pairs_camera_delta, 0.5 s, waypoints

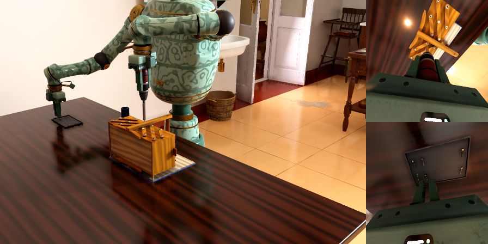R -624 -41 2094, -1 93 36, 68 27 -68, 11. L -144 -131 1536, 0 93 36, 52 -30 80, 35. Base. Camera 757, 1 -93 -36

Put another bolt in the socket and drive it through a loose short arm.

R: position x=-1 y=+8 z=+2 rotation rx=-0.2 ry=-0.6 rz=+0.2 | L: position x=-3 y=+6 z=+4 rotation rx=-0.1 ry=+0.0 rz=+0.1 grip=-10
